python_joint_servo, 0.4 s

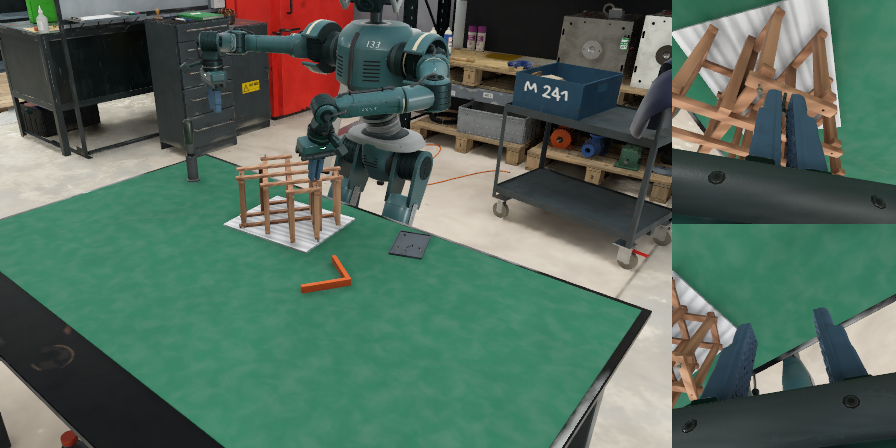R joints 88 66 -79 104 91 -100 58, 441 -339 302, 1 0 -100, -35 -94 0, 46. L joints 86 38 -91 74 105 -83 -76, 535 183 225, -12 -28 -95, 93 -37 -1, 6. Torso joints 443. Base. Camera 1646 1192 821, -69 -58 -44, -64 76 1
right.servo_j([1.543, 1.151, -1.373, 1.810, 1.596, -1.741, 1.016])
right.gripper.move(0.046)
left.servo_j([1.509, 0.658, -1.582, 1.295, 1.832, -1.442, -1.334])
left.gripper.move(0.006)
torso.move(0.443)
base.move(0.000, 0.000, 0.000)

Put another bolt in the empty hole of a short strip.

left.servo_j([1.421, 0.470, -1.496, 0.973, 1.945, -1.454, -1.494])
left.gripper.move(0.000)
